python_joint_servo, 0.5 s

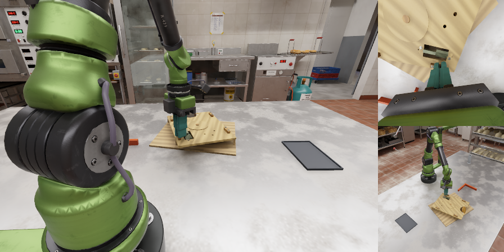R joints 21 18 3 123 -13 45 -155, 321 -108 59, 0 0 -100, -81 -59 0, 5. Camera -174 -122 314, 90 -2 -43, -3 -100 -1
arm.servo_j([0.363, 0.322, 0.044, 2.145, -0.231, 0.789, -2.707])
arm.gripper.move(0.005)

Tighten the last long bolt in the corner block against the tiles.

arm.servo_j([0.264, 0.315, -0.075, 2.159, -0.166, 0.777, -2.142])
arm.gripper.move(0.006)
